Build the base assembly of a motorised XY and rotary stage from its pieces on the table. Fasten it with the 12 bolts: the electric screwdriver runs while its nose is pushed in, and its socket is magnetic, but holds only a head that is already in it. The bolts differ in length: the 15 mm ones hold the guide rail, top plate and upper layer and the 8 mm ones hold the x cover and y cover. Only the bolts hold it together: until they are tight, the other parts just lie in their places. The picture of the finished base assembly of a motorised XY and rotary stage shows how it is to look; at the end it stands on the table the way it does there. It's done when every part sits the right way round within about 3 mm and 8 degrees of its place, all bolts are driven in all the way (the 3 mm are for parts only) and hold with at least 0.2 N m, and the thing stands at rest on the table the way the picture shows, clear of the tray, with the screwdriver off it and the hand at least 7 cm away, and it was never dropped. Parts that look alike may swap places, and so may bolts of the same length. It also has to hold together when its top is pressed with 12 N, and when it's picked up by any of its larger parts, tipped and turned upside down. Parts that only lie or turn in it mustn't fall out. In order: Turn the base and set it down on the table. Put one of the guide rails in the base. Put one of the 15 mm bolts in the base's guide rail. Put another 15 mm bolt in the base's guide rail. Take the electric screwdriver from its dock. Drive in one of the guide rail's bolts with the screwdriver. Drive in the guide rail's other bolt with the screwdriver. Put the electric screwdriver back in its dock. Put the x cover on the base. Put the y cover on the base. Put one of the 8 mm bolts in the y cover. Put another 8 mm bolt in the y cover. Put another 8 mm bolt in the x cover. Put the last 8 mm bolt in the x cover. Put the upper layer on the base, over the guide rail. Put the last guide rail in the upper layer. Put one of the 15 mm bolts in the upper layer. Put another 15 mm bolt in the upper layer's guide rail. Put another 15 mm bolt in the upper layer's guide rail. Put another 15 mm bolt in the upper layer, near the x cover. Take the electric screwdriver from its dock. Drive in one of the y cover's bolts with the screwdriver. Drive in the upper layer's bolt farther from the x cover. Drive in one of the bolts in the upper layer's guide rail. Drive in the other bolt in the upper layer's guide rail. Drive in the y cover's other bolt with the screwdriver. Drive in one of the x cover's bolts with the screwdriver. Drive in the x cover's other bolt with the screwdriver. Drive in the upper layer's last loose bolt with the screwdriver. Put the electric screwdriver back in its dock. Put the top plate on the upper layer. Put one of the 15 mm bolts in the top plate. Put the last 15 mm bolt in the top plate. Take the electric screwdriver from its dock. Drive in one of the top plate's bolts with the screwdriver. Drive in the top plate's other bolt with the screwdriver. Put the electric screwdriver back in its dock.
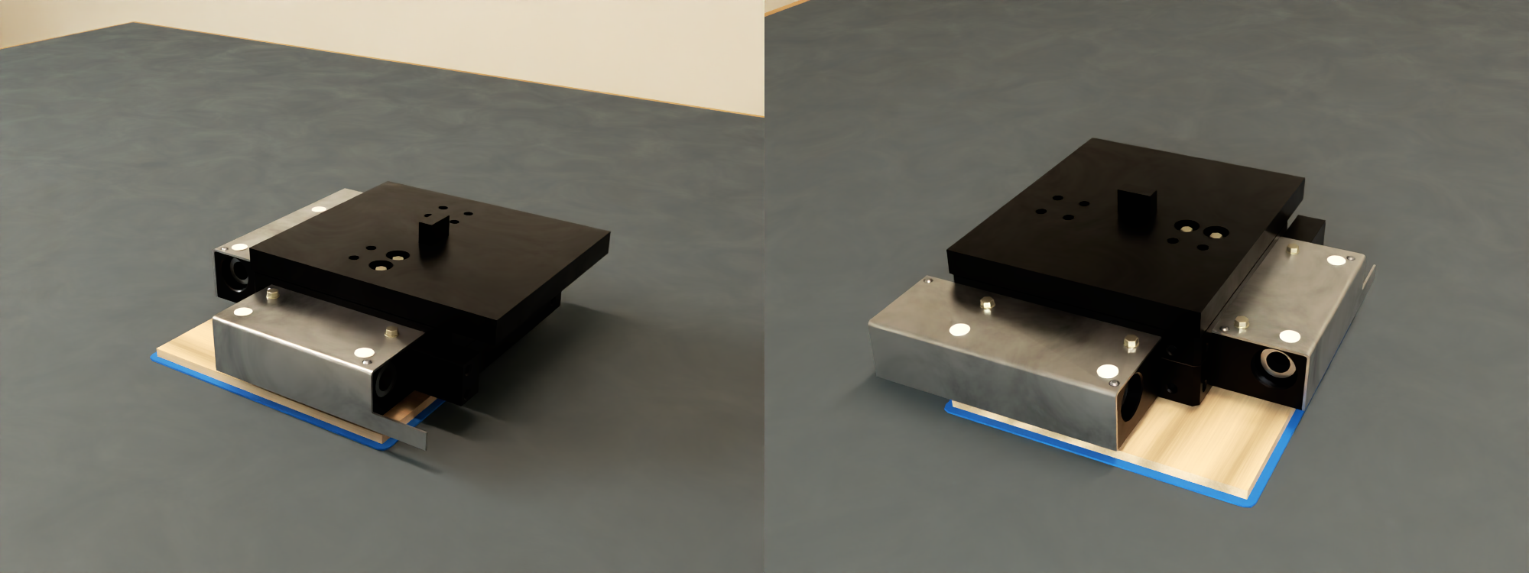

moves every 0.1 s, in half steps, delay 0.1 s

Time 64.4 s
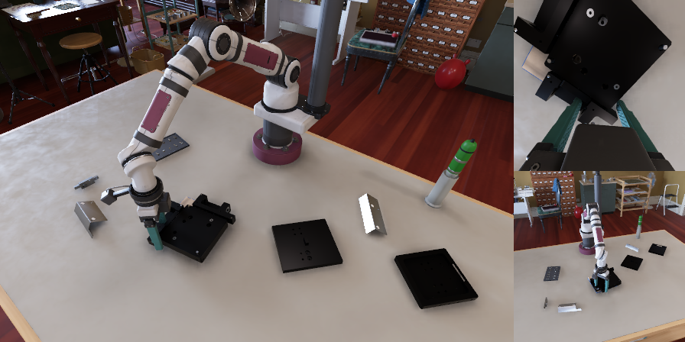C543 R441659360498600499509499400062

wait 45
R500500500
R500486500
R500468500500500500460
R498446513500504500460
R494432533502508499460
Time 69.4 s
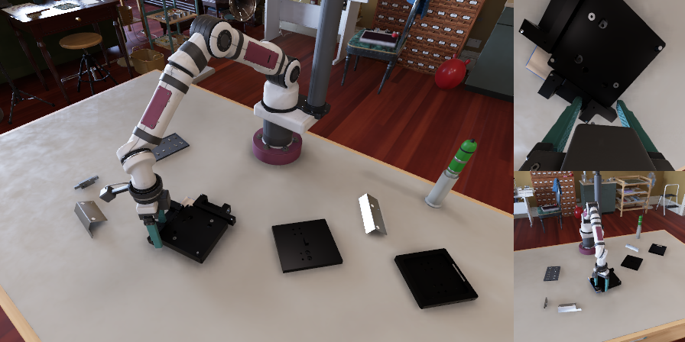C543 R441653361497600498508499400055

R488442564503516497464
R483464589505522494500
R482482604506526494500
R481490608507526496500
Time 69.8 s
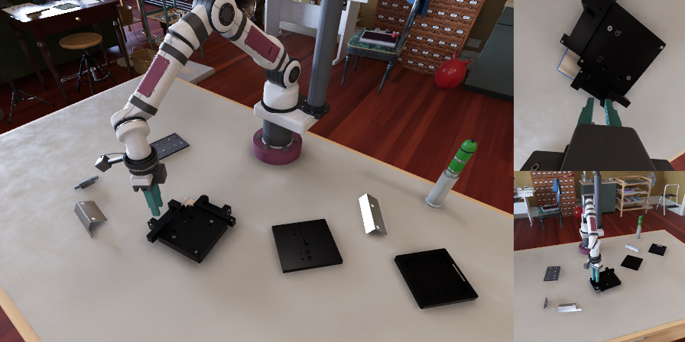C543 R438644378500600500494500400019

R482492610505528496500
R482494606503532497500
R482494606503534497500
R481492608504534499500
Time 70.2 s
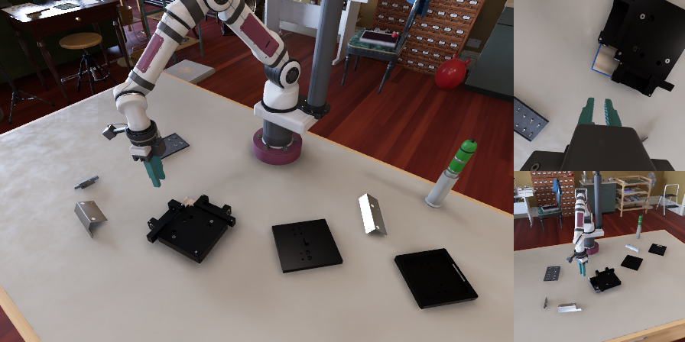C543 R435643397503600501474502403019

R480492606504534501500
R480492605502534501500
R480492605501536502500
R482492606501538504500
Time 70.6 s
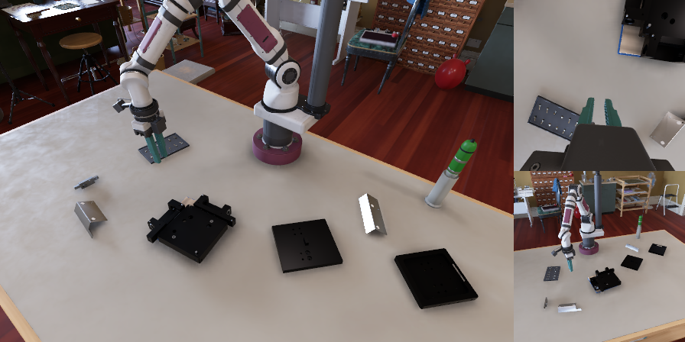C543 R431641420503600500451501413019

R484494603501536504500
R484494597501532504500
R487494575503526503500
R492496549503518503500
